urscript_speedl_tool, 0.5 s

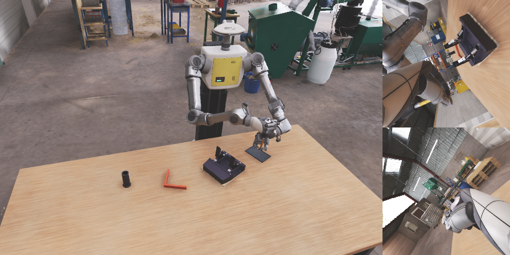R 496 743 1095, 100 -4 8, 8 -3 -100, 0, tips 22 61 117, 21 38 77, 6 37 77, -10 33 71. L 429 923 1088, -30 23 -92, 95 3 -30, 0, tips 19 -45 122, 20 -56 123, 7 -48 69, -11 -46 61. Base. Camera 1892, 2 58 81, 100 -4 0

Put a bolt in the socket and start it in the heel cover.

speedl(in_tool([0.000, 0.000, 0.000, 0.00, 0.00, 0.00]), a=5) # right
rq_move(255) # right
set_thumb([0.000, 0.000, 0.000]) # right
set_index([0.000, 0.000, 0.000]) # right
set_middle([0.000, 0.000, 0.000]) # right
set_ring([0.000, 0.000, 0.000]) # right
speedl(in_tool([-0.007, 0.000, -0.004, 0.00, 0.00, 0.00]), a=5) # left
rq_move(255) # left
set_thumb([0.000, 0.000, 0.000]) # left
set_index([0.000, 0.000, 0.000]) # left
set_middle([0.000, 0.000, 0.000]) # left
set_ring([0.000, 0.000, 0.000]) # left
set_base([0.000, 0.000, 0.000])
